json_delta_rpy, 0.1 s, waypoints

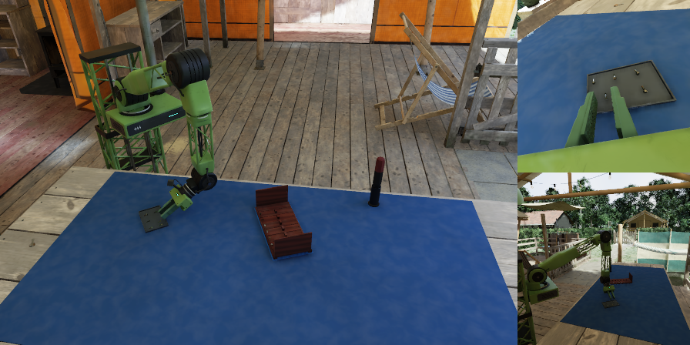R 654 -247 33, -22 -83 -51, -97 25 0, 24. Base. Camera 1900 -779 1097, -63 54 -56, 67 74 -3

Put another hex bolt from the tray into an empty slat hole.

{"arm": {"position": {"x": -1.5, "y": -1.7, "z": -6.4}, "rotation": {"roll": -0.4, "pitch": 0.0, "yaw": 0.0}}, "base": {"forward": 0.1, "left": 0.1, "turn_left": 0.0}}
